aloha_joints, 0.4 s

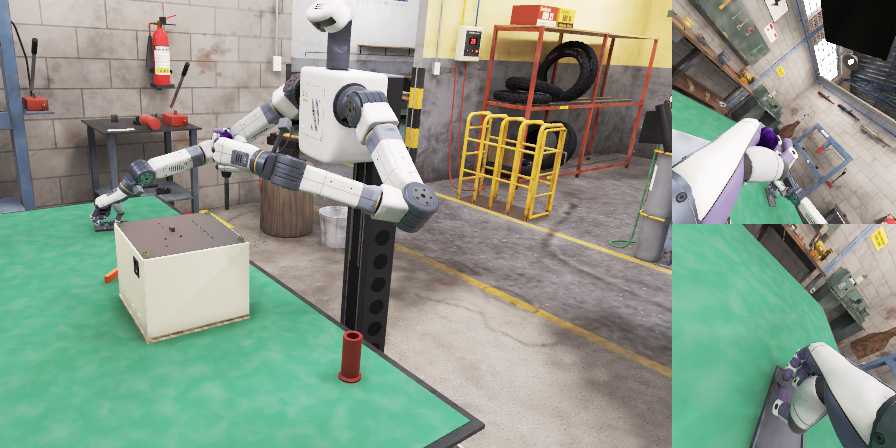R joints 42 33 -45 55 28 -38 25, 713 -369 12, 11 -11 -99, 99 -5 12, 2, tips 18 35 107, 18 60 108, 6 43 74, -10 40 66, -22 39 60. L joints -2 54 7 115 138 -36 15, 483 234 414, -1 -100 8, -99 -1 -14, 0, tips 35 -64 102, 20 -38 67, 5 -37 67, -9 -33 63, -22 -31 60. Torso joints 739. Base. Camera 844 1512 655, -45 -83 -32, -89 46 5
[-0.031, 0.938, 0.117, 2.010, 2.406, -0.631, 0.262, 0.00, 0.035, -0.064, 0.102, 0.020, -0.038, 0.067, 0.005, -0.037, 0.067, -0.009, -0.033, 0.063, -0.022, -0.031, 0.060, 0.741, 0.572, -0.793, 0.952, 0.493, -0.661, 0.431, 0.02, 0.018, 0.035, 0.107, 0.018, 0.060, 0.108, 0.006, 0.043, 0.074, -0.010, 0.040, 0.066, -0.022, 0.039, 0.060, 0.739, 0.000, 0.000, 0.000]

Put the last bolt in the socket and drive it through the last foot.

[-0.031, 0.942, 0.117, 2.011, 2.405, -0.630, 0.263, 0.00, 0.034, -0.065, 0.102, 0.020, -0.045, 0.058, 0.005, -0.047, 0.059, -0.011, -0.044, 0.054, -0.023, -0.040, 0.048, 0.739, 0.551, -0.796, 0.904, 0.487, -0.624, 0.423, 0.02, 0.018, 0.035, 0.107, 0.018, 0.060, 0.108, 0.006, 0.044, 0.074, -0.010, 0.040, 0.065, -0.022, 0.039, 0.059, 0.739, 0.000, 0.000, 0.000]
